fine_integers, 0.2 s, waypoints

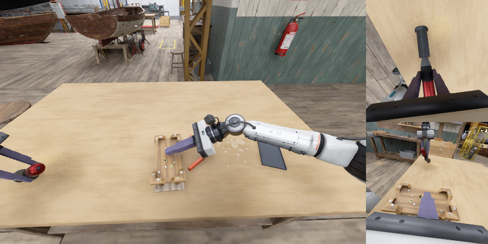R 445 40 855, -5 88 -47, 100 5 0, 0. L 371 487 868, 11 -25 -96, 98 -12 15, 36. Base. Camera 152 -4 1281, 73 -2 -68, -3 -100 0
44490,4046,85523,-15062,-15900,-9097,0,37071,48696,86759,21737,18834,-1118,3605,0,0,0

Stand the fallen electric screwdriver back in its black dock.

44506,4098,85502,-15072,-15906,-9086,0,37328,50176,87719,20289,18828,-1157,2607,2,3,4
